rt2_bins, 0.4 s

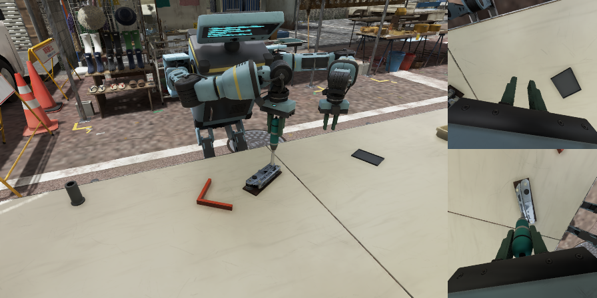R 551 6 984, 0 0 -100, -87 -49 0, 31. L 454 335 893, 1 0 -100, 43 90 0, 24. Base. Camera 1265 -419 1413, -81 26 -52, 32 95 -3

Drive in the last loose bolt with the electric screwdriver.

0 157 76 124 128 128 128 254 128 128 128 128 128 128 200 128 128 128
